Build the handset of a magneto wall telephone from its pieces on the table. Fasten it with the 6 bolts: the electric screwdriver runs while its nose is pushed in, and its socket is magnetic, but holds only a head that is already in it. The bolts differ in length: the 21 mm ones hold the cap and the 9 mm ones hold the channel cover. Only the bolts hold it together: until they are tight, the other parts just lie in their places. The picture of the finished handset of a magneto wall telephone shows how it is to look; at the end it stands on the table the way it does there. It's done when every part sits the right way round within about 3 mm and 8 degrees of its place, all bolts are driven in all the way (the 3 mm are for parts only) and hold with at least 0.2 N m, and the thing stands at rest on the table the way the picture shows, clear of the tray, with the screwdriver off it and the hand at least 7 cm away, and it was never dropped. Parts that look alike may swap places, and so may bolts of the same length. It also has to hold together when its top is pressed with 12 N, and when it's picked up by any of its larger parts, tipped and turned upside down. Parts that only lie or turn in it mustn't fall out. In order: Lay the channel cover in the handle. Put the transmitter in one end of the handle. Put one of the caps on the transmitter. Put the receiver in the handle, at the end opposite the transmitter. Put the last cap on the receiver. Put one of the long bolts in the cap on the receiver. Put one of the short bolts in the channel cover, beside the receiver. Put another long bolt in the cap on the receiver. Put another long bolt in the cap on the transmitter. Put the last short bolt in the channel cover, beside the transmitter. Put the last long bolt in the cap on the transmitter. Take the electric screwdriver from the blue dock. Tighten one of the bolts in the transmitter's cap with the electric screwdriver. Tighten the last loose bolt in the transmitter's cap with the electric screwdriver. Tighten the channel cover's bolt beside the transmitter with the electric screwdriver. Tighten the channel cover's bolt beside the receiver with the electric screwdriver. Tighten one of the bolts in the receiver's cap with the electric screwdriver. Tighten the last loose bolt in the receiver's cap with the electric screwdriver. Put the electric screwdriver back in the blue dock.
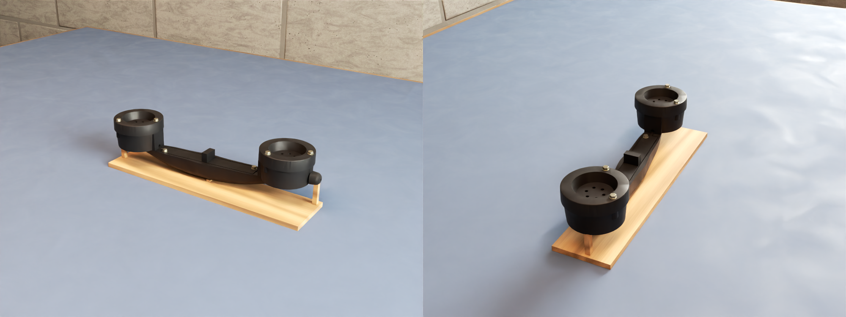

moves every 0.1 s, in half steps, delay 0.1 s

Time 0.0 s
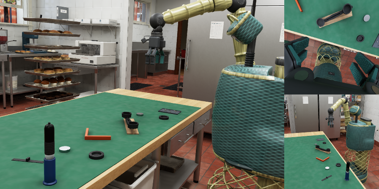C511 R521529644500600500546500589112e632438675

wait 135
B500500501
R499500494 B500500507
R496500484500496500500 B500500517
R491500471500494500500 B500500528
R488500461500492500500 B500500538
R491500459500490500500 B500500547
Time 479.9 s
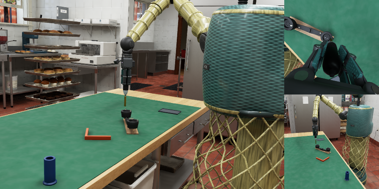C511 R480563686500600501471499596032e547422740

R506506502
R506508500
R502508500
R500506500
R500506498
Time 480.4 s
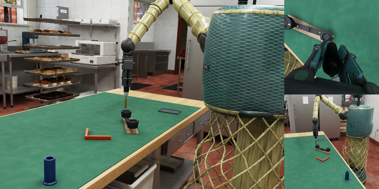C511 R480565686500600501471499596032e545423740

R502504498
R502506500
R500510500
R500508498
R500508498
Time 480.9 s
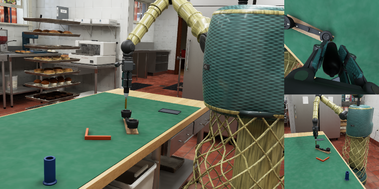C511 R480567686500600501471499596032e544423740

R500508498
R500508500500500500500e494508502
R500508500
hold
R502508500
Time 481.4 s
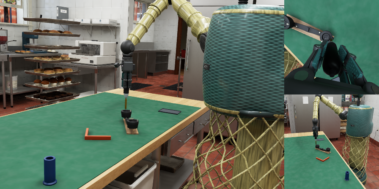C511 R480567686501600501471499596032e543423740

hold
R500510500
hold
hold
hold
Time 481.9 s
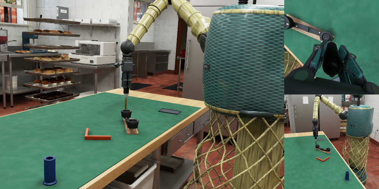C511 R480567686501600501471499596032e543423740

hold
R502510500
hold
R500510500
hold
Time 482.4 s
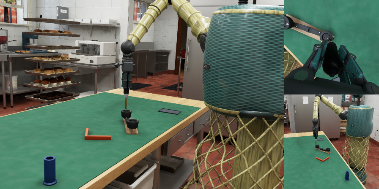C511 R480567686501600501471499596032e543423740

hold
hold
hold
hold
hold
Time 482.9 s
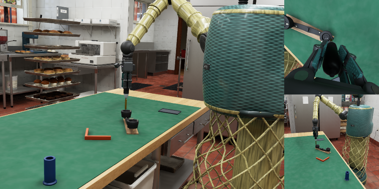C511 R480568686501600501471499596032e543423740

R502508500
R502510500
hold
hold
hold
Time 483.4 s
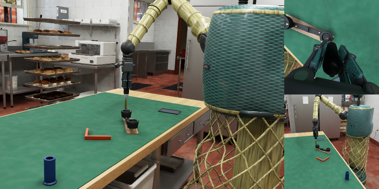C511 R480568686500600502471499596032e543423739

hold
R502510498
hold
hold
hold
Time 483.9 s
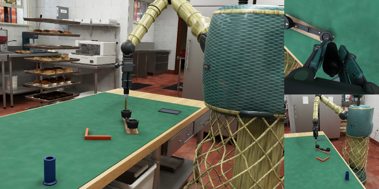C511 R480568685500600502471498596032e542423739

R502510502
hold
hold
hold
hold
